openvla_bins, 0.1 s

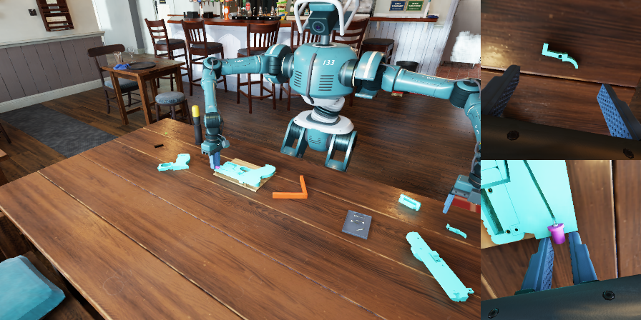R -110 22 1237, 1 88 48, -59 40 -71, 19. L 693 172 864, 2 86 51, 75 32 -58, 89. Base. Camera 1443, -3 -86 -51

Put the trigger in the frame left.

128 126 127 128 128 128 61 128 128 128 128 128 128 205 128 128 128
